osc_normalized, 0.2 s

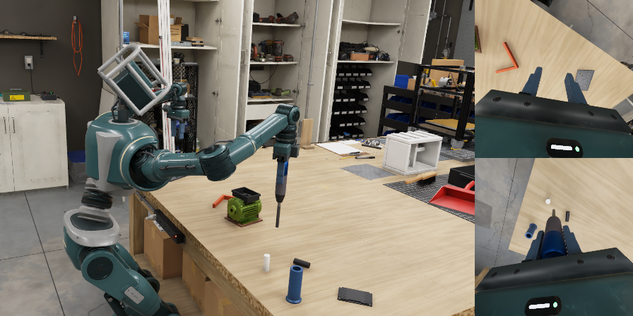R 416 -444 325, 0 0 -100, 75 66 0, 35. L 372 325 289, -1 -1 -100, -27 96 -1, 45. Base. Camera -424 -1597 795, 48 83 -28, 87 -49 6

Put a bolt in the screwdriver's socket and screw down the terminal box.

[0.074, 0.283, 0.016, 0.001, -0.006, 0.080, 1.00, 0.000, 0.066, -0.002, 0.010, -0.015, -0.110, 0.17, 0.000, 0.000, 0.000]
